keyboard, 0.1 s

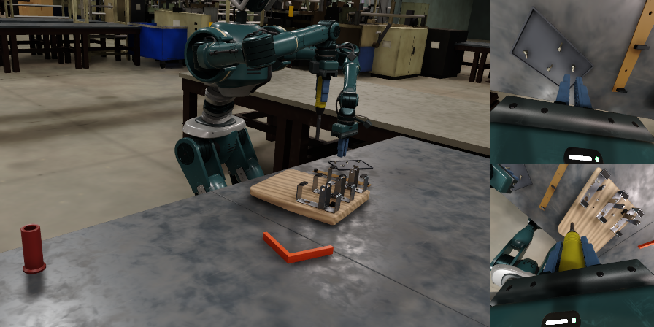R 263 283 1515, 1 100 0, 23 0 -97, 33. L 404 538 1732, 0 100 0, -71 0 -70, 10. Base. Camera 1353, 2 33 94, 100 -5 0

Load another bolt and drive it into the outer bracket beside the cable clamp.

R> x33 L> f2 q1 x1
